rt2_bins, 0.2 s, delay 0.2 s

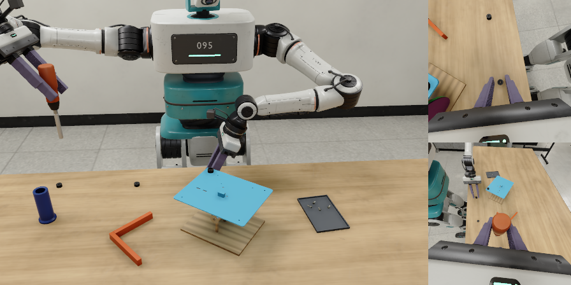R 433 -378 1134, 17 62 -77, 97 -26 0, 37. L 308 2 783, 0 -42 -91, -100 0 0, 32. Base. Camera 1356 -65 1503, -87 7 -50, 8 100 0

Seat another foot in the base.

0 128 128 128 128 128 128 200 128 128 128 128 128 128 255 128 128 128
